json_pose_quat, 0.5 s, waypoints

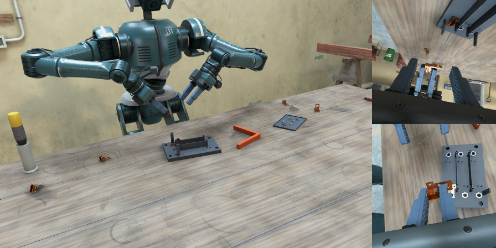R 394 -100 155, 1 64 -77, 100 0 1, 18. L 397 -1 174, 0 -74 -67, 100 -1 1, 53. Base. Camera 1364 -434 529, -84 37 -40, 43 90 -6
{"right": {"position": [0.394, -0.100, 0.155], "rotation": [0.237, -0.663, -0.668, -0.243], "gripper": 0.018}, "left": {"position": [0.397, -0.001, 0.174], "rotation": [0.291, 0.650, 0.642, -0.286], "gripper": 0.053}, "base": [0.000, 0.000, 0.000]}

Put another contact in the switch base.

{"right": {"position": [0.415, -0.057, 0.140], "rotation": [0.116, -0.503, -0.834, -0.194], "gripper": 0.011}, "left": {"position": [0.376, 0.118, 0.157], "rotation": [0.241, 0.688, 0.646, -0.227], "gripper": 0.045}}
